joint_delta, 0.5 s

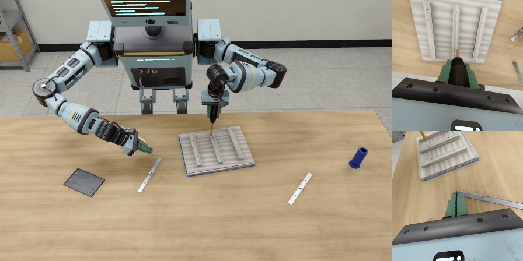R joints 108 42 -100 104 -66 33 -49, 487 -39 830, 1 78 -63, 100 -1 0, 2. L joints 104 58 -61 130 94 -106 70, 393 250 950, 0 -3 -100, -1 -100 3, 29. Torso joints 372. Base. Camera 1349 127 1871, -68 3 -73, 5 100 0

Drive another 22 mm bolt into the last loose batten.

R498499499499500499499498 L446416565385539668458471 B500500500
